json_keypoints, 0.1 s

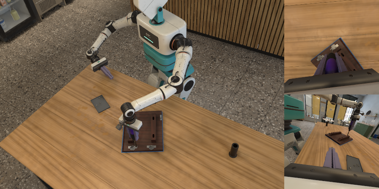R 413 -150 122, -8 95 -31, 99 11 6, 2. L 591 393 135, 0 0 -100, 38 -92 0, 31. Base. Camera 974 1223 1479, -34 -59 -74, -80 59 -10
{"right": {"points": [422.7, -263.2, 160.1, 402.2, -150.8, 121.7, 423.7, -148.5, 123.1]}, "left": {"points": [591.0, 393.6, 255.5, 600.3, 369.7, 135.4, 580.8, 417.2, 135.5]}, "base": [0.0, 0.0, 0.000]}

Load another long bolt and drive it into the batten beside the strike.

{"right": {"points": [392.9, -265.0, 146.7, 371.9, -146.9, 135.7, 392.7, -145.0, 135.8]}, "left": {"points": [591.3, 393.9, 249.6, 598.8, 373.4, 129.6, 582.2, 413.7, 129.6]}, "base": [0.1, 0.0, 0.000]}
